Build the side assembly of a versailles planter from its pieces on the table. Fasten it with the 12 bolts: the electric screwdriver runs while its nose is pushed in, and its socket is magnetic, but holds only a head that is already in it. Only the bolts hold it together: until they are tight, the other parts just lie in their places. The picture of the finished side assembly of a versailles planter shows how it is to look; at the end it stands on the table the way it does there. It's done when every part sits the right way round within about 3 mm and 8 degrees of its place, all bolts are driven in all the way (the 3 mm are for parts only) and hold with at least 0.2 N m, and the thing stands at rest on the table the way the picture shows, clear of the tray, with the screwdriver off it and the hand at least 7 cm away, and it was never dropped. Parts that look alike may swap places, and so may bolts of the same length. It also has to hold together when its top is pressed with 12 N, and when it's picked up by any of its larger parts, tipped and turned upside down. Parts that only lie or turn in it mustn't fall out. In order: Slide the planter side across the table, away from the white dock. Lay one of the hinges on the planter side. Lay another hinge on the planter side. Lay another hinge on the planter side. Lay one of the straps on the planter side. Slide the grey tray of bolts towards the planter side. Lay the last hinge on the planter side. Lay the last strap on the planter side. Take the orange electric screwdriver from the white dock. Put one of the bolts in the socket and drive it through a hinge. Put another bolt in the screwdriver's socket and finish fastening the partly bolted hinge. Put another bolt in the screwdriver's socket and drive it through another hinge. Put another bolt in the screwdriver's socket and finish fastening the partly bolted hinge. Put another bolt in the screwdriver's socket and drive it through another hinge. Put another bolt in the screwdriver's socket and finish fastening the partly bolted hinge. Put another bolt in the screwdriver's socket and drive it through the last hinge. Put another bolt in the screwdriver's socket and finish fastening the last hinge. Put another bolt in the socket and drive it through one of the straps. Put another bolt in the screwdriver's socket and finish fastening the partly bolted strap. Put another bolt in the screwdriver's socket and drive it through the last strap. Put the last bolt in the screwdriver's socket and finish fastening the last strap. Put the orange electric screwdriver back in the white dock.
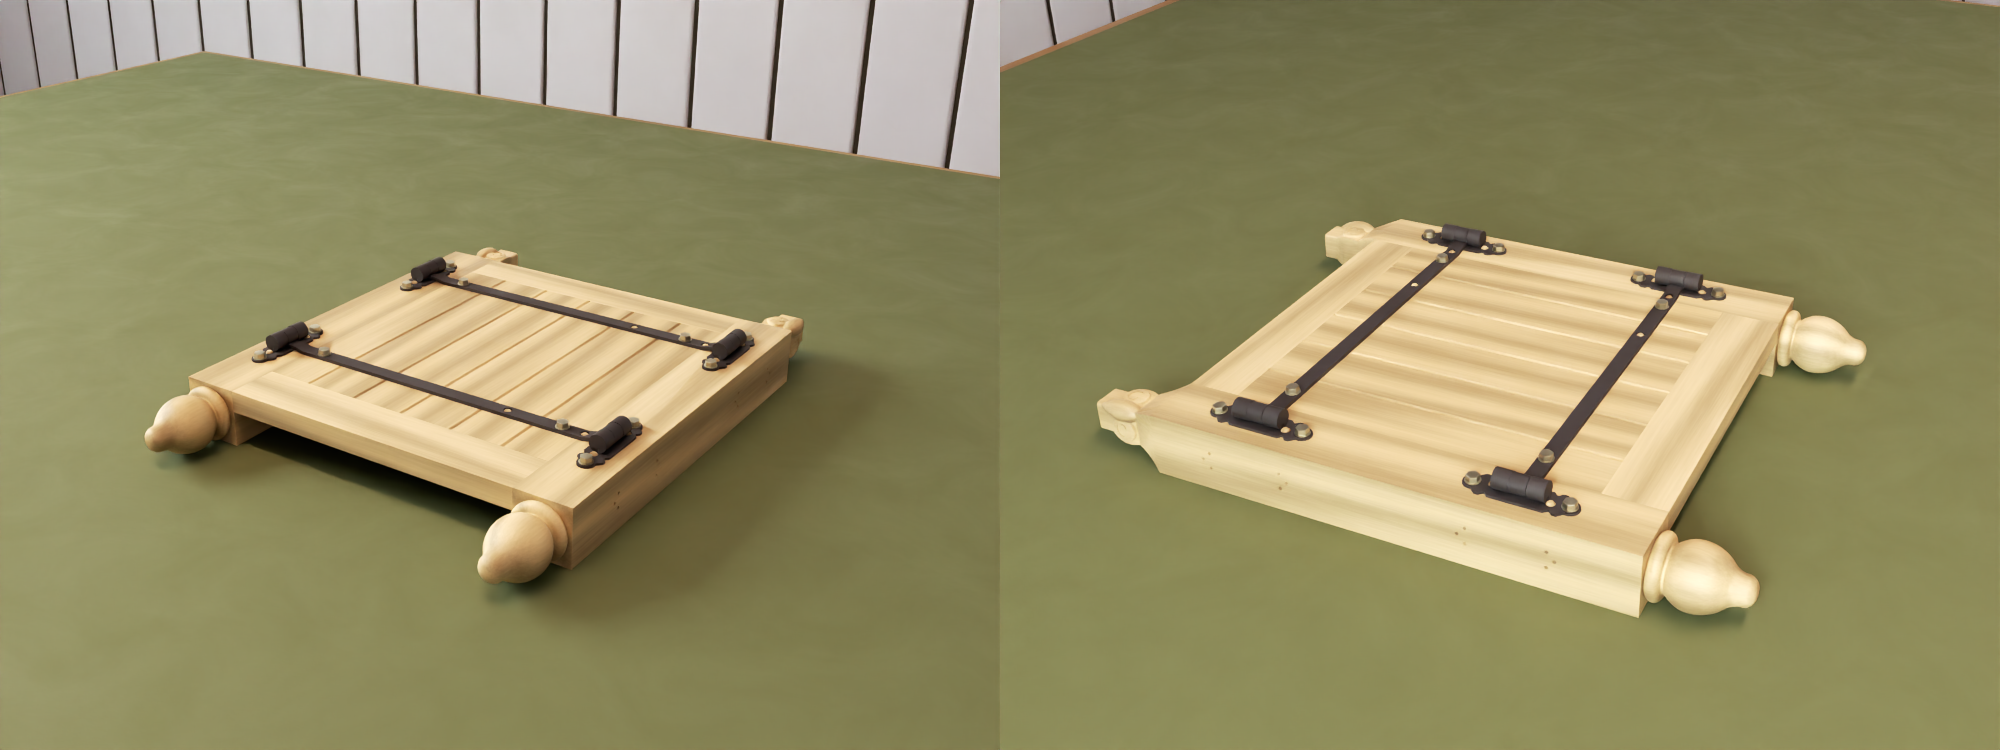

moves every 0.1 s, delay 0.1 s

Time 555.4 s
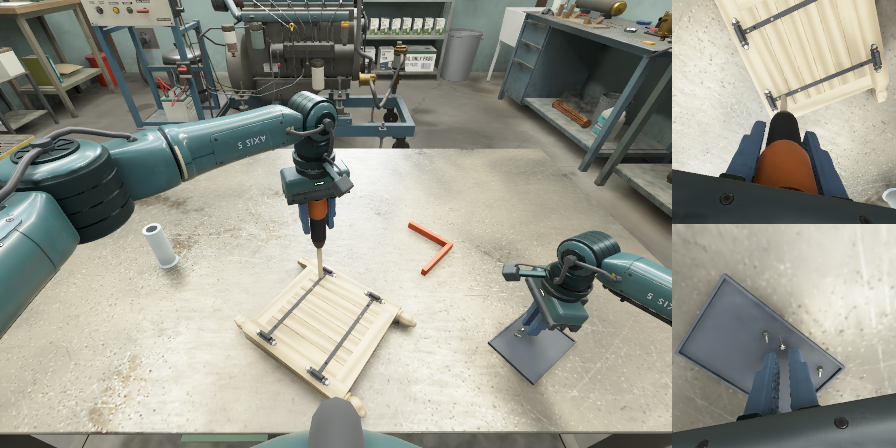C541 R597642334501600500509500600011e620570264 L490600363500600499405499468037e434542313 E500541

L499499500
L499499499
hold
hold
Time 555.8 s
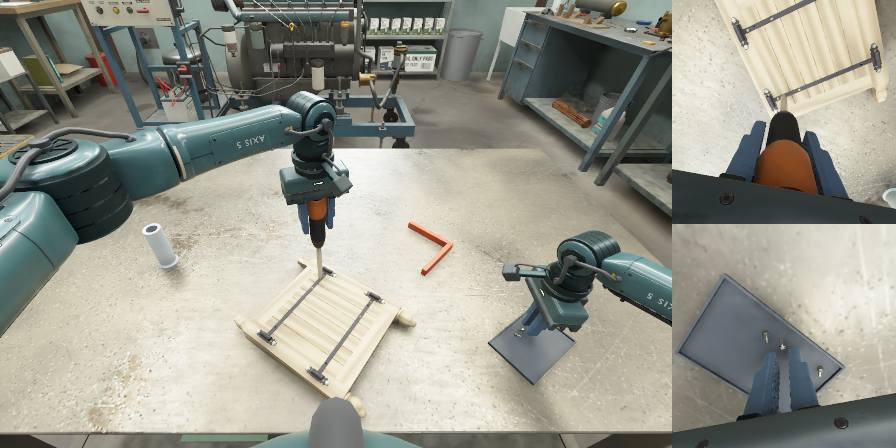C541 R597642334501600500509500600011e620570264 L490600363500600499405500468037e434542313 E500541

L501499500
hold
L500500500
L500500500
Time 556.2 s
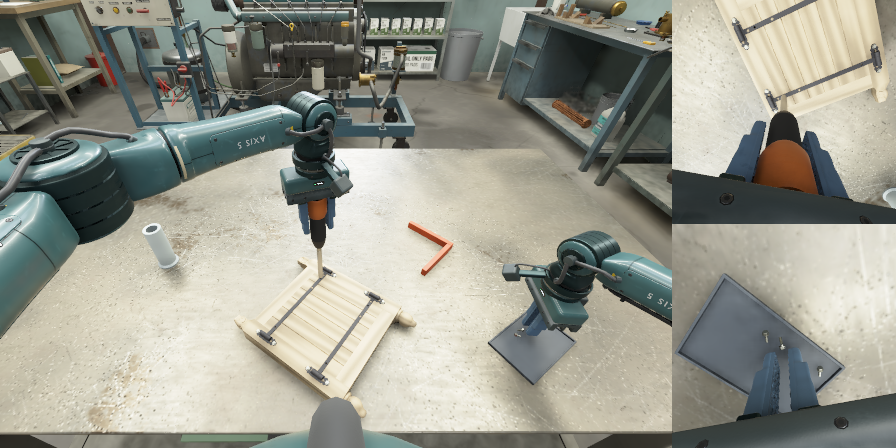C541 R597642334501600500509500600011e620570264 L490600363500600499405500468037e434542313 E500541

hold
hold
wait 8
R500503500500503500500
R499506500501504500500
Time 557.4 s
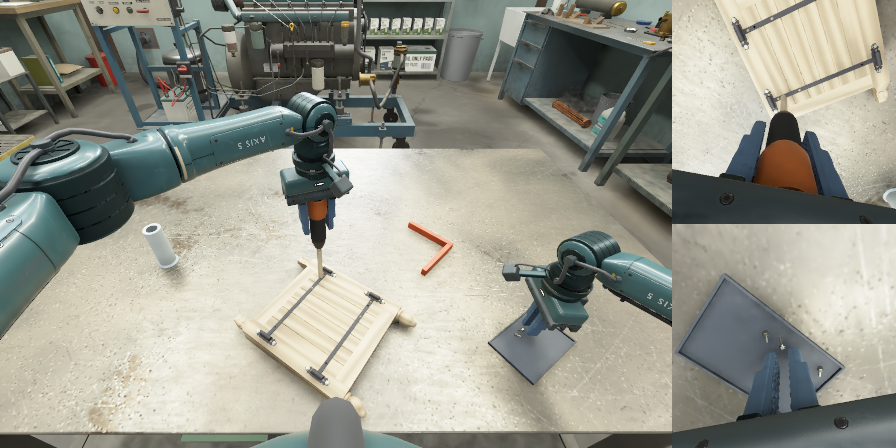C541 R597642334501600500509500600011e620570264 L490600363500600499405500468037e434543313 E500541

R499507500501503500500
R500505500
R500503500
hold
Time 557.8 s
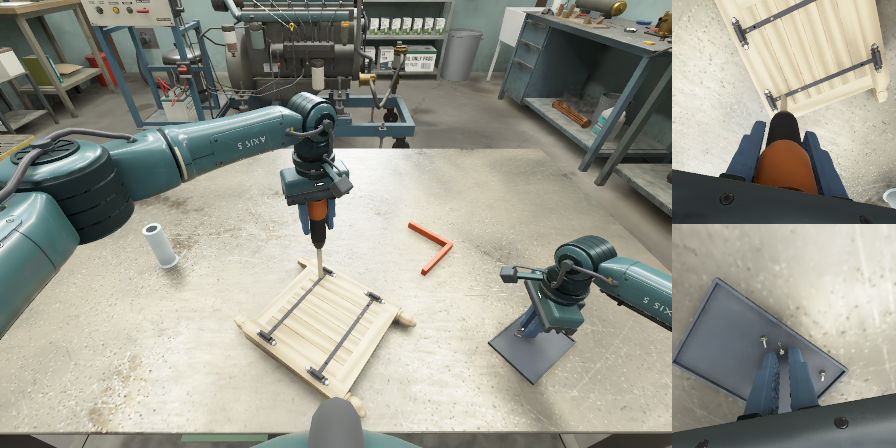C541 R597644334501600501514499599011e620571264 L490600363500600499405500468037e434543313 E500541

hold
R500500499500500500489
hold
hold
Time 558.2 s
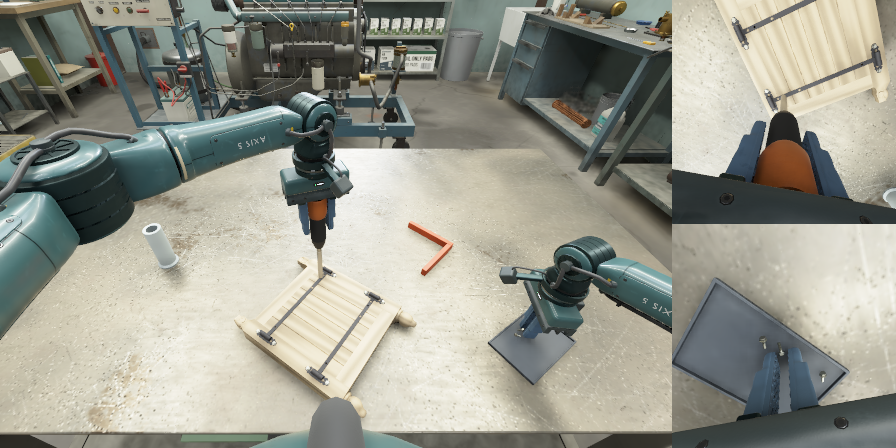C541 R597645334501600501514499599007e620571264 L490600363500600499405500468037e434543313 E500541

hold
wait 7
R502495500
R504490499
R510492497
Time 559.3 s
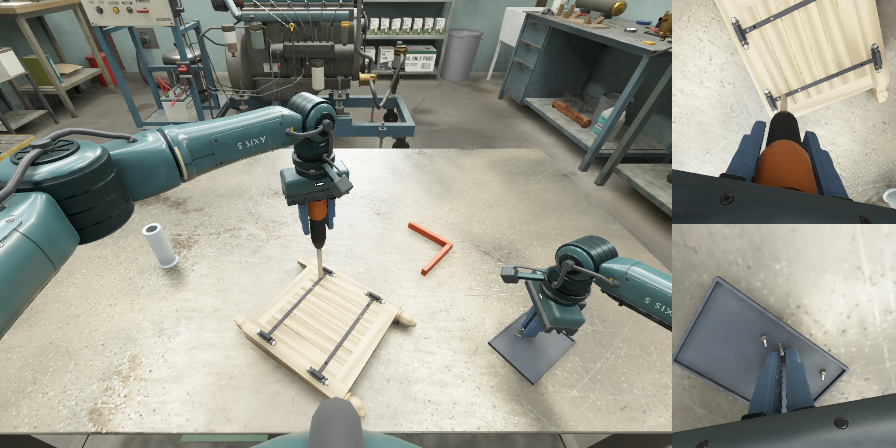C541 R597643334501600501514499599006e620571264 L490600363500600499405500468037e434543313 E500541

R515499494
R513505495
R506508498
R501506500
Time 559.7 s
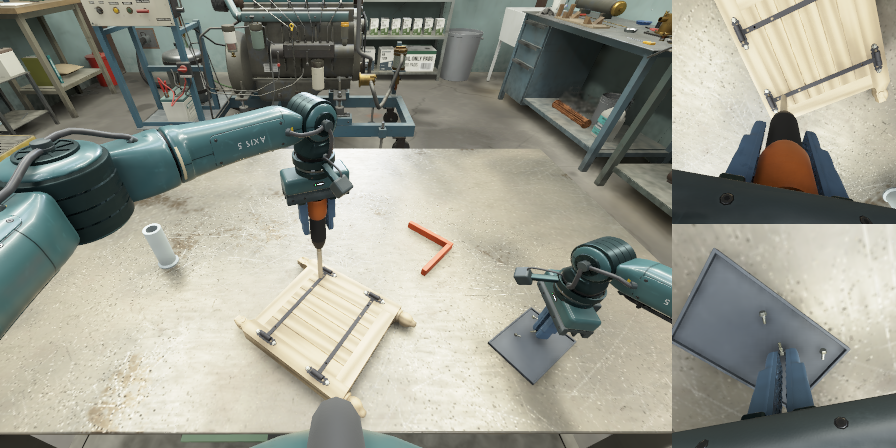C541 R602643332501600501514499599006e622569261 L490600363500600499405500468037e434543313 E500541

R500503500500500500514
R500500499500500500505
hold
R500500500
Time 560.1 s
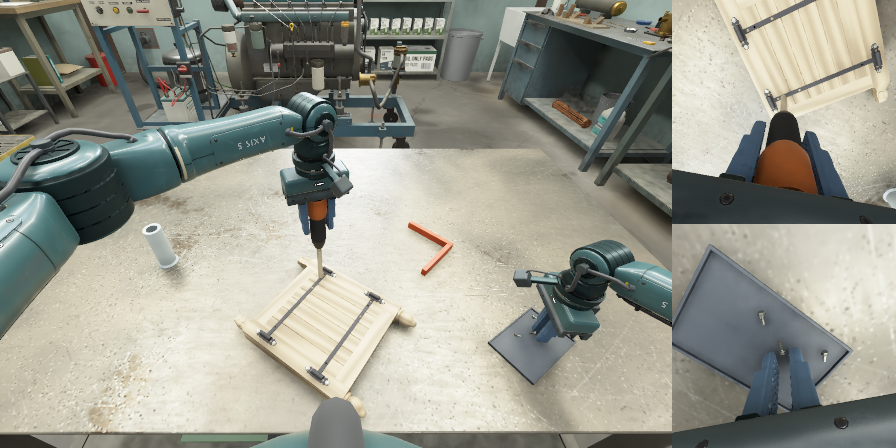C541 R602644332501600501514499599011e622569261 L490600363500600499405500468037e434543313 E500541

hold
R500497500
R500493500
R500492500
R500493500
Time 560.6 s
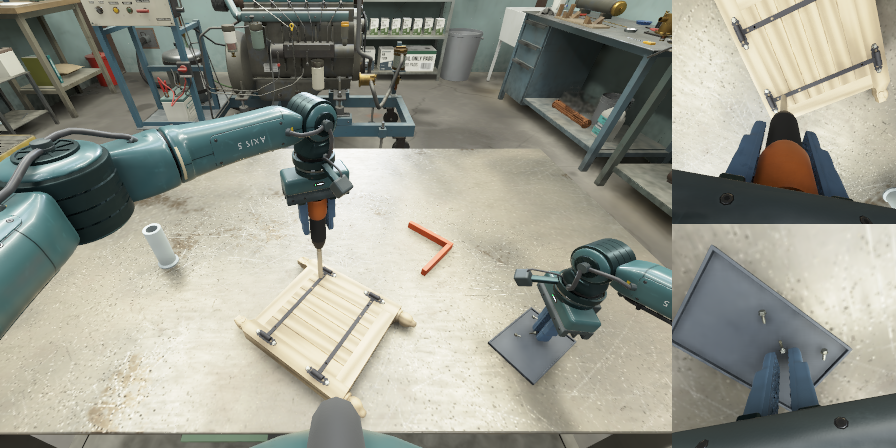C541 R602643332501600501514499599011e622569261 L490600363500600499405500468037e434543313 E500541

R500495500
hold
hold
hold
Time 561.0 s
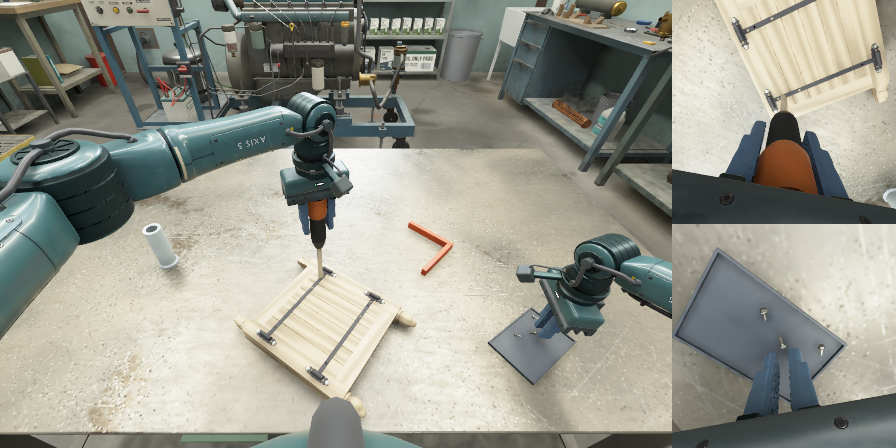C541 R602641332501600501514499599011e622568261 L490600363500600499405500468037e434543313 E500541

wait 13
R500496500
R499490500500501500503
R492485499500503500500
R481485498500507500495
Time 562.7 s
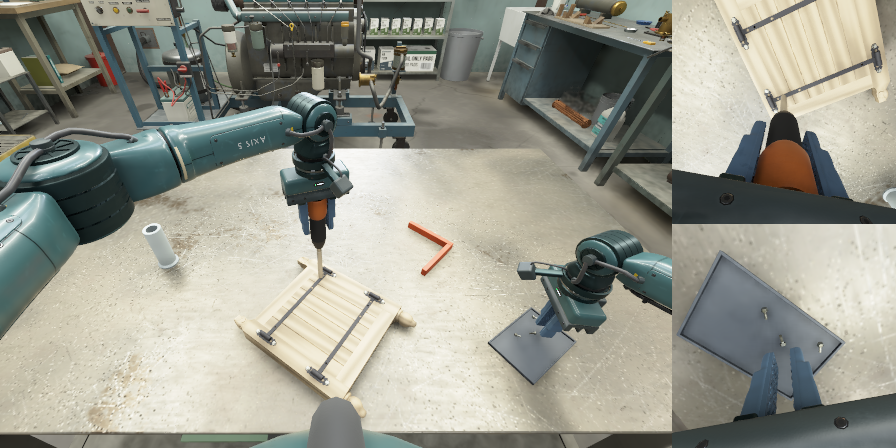C541 R601639332501600501515499599014e623567261 L490600363500600499405500468037e434543313 E500541

R478494497500509500500
R482507497500507500500
R489515497499504500500
R495517499
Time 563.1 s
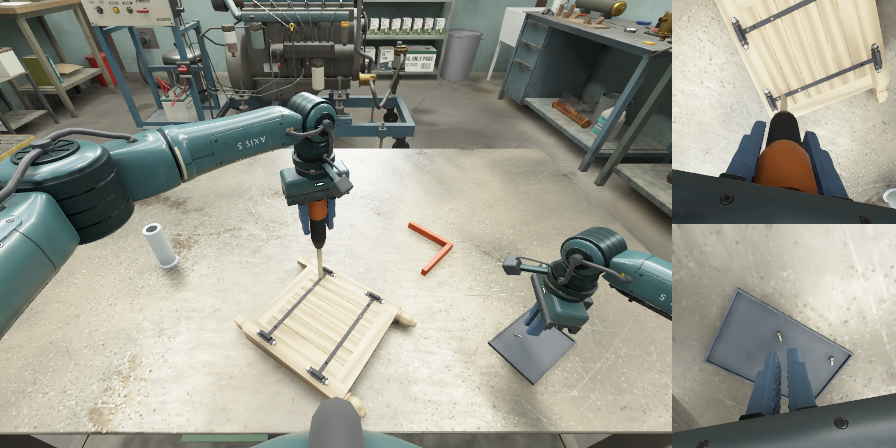C541 R594638331501600500525499597009e622568262 L490600363500600499405500468037e434543313 E500541

R499512500
hold
hold
hold
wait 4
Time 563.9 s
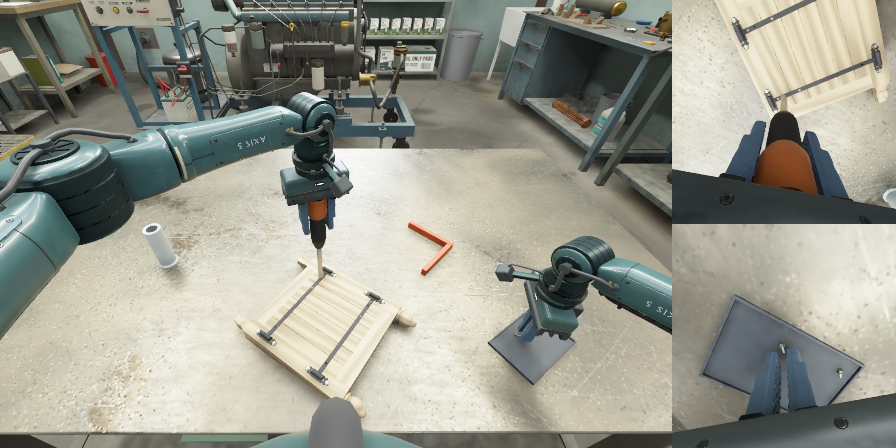C541 R593642331501600500526500597009e621570263 L490600363500600499405500468037e434543313 E500541

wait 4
R501502500501501500500
R501505499501502500500
R501506499500502500500
R500506500
hold
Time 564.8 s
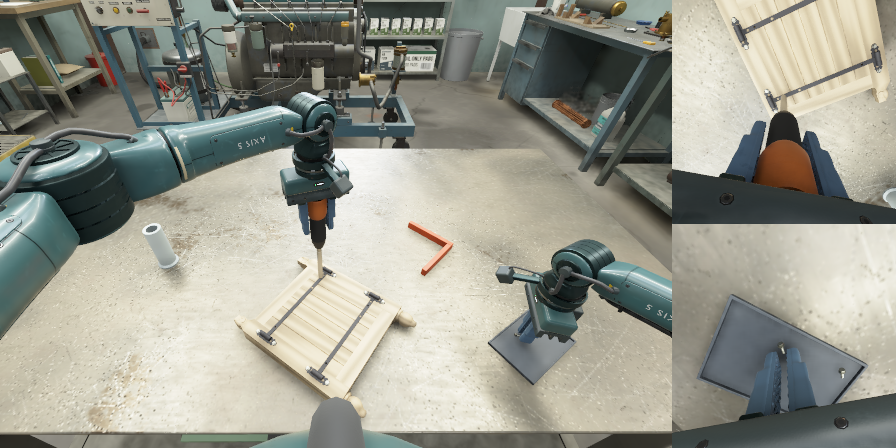C541 R593644331501600500528499596009e621571262 L490600363500600499405500468037e434543313 E500541

R500502500
R500500500500501500503
R500500500500501500503
R500500500500500500497
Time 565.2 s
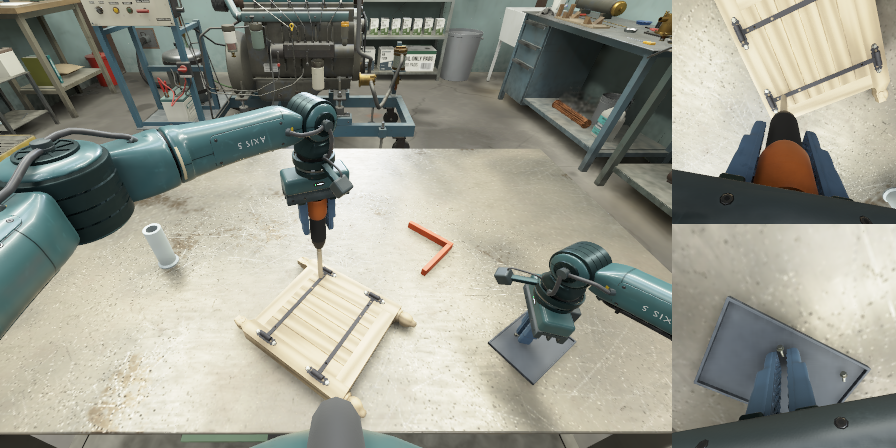C541 R593645331501600500528500596011e620571262 L490600363500600499405500468037e434543313 E500541

hold
hold
R499500500
R498501500
